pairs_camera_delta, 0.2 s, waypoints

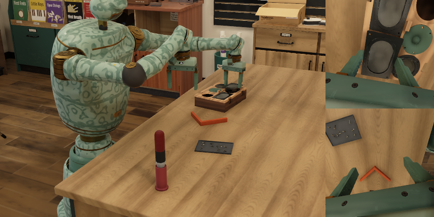R 84 -94 1896, 4 92 38, -96 -7 27, 100. L 357 -124 2313, -1 95 32, -81 -20 56, 68. Base. Camera 855, -3 -93 -38

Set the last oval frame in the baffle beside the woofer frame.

R: position x=+0 y=+0 z=+0 | L: position x=+1 y=+1 z=+1 rotation rx=-1.0 ry=-0.1 rz=+0.5 grip=-13 | base forward=+0 left=+0 turn_left=+0.0
